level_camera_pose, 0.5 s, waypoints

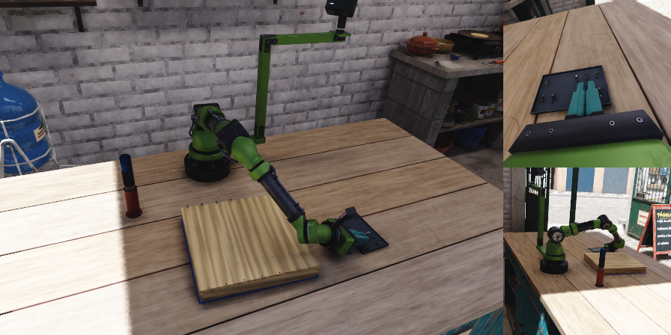R 352 730 766, 81 44 38, 42 0 -91, 6. Camera 751, 3 55 84, 100 -5 0
R588682442581544538542500409006

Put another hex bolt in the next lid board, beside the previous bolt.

R575670447571561535534515407000
